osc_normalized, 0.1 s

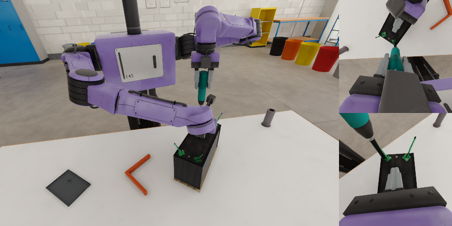R 403 181 927, -55 47 -69, 65 76 0, 0. L 334 197 1083, 2 0 -100, -41 -91 -1, 36. Base. Camera 824 -102 1334, -79 25 -56, 33 94 -4

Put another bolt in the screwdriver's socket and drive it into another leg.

[0.000, 0.000, 0.000, 0.000, 0.000, 0.000, 0.99, -0.002, -0.004, 0.005, 0.000, 0.000, 0.000, 0.99, 0.000, 0.000, 0.000]
